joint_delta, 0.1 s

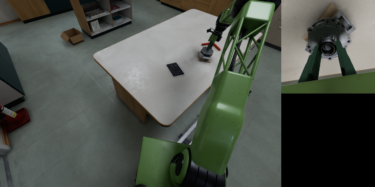R joints 13 55 69 0 56 -66, 1035 -230 90, 1 1 -100, 79 -61 0, 34. Torso joints 574. Base. Head 10 55. Camera 11 207 725, 57 10 -82, 17 -98 0

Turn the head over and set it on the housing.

R500502501500497500490 B500500500
